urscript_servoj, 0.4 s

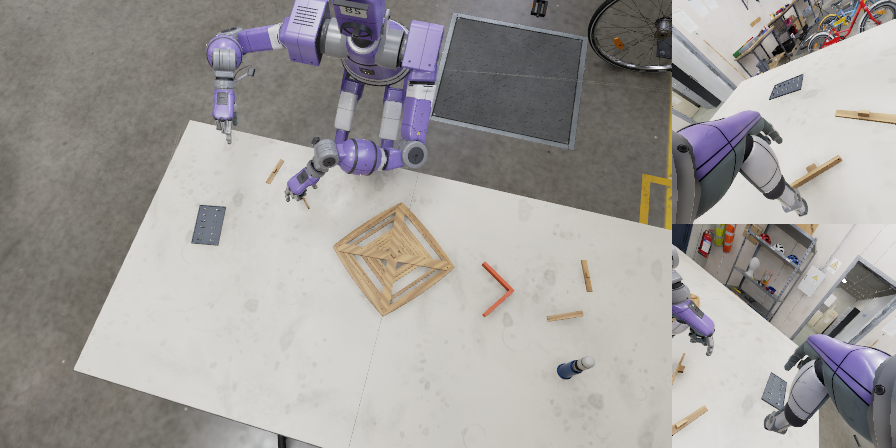R joints 21 64 40 132 72 -78 16, 438 -352 252, 25 5 -97, 95 17 26, 49, tips 15 3 124, 15 90 125, 6 44 74, -10 40 66. L joints 82 9 -58 97 38 -79 19, 514 -111 75, 0 0 -100, -68 73 0, 61, tips 16 6 125, 15 -97 125, 6 -44 74, -10 -40 66. Torso joints 355. Base. Camera 1261 279 1689, -38 -14 -92, -27 96 -3
servoj([0.3709, 1.1242, 0.7049, 2.3073, 1.2653, -1.3586, 0.2822]) # right
rq_move(125) # right
set_thumb([0.015, 0.003, 0.124]) # right
set_index([0.015, 0.090, 0.125]) # right
set_middle([0.006, 0.044, 0.074]) # right
set_ring([-0.010, 0.040, 0.066]) # right
servoj([1.4363, 0.1607, -1.0130, 1.6894, 0.6648, -1.3704, 0.3330]) # left
rq_move(93) # left
set_thumb([0.016, 0.006, 0.125]) # left
set_index([0.015, -0.097, 0.125]) # left
set_middle([0.006, -0.044, 0.074]) # left
set_ring([-0.010, -0.040, 0.066]) # left
set_torso([0.355])
set_base([0.000, 0.000, 0.0000])

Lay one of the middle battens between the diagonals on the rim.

rq_move(126) # right
set_middle([0.006, 0.043, 0.074]) # right
servoj([1.4010, 0.1664, -1.0304, 1.6799, 0.6366, -1.3330, 0.3292]) # left
rq_move(167) # left
set_thumb([0.015, -0.015, 0.125]) # left
set_index([0.015, -0.076, 0.125]) # left
set_base([0.000, 0.000, 0.0004])
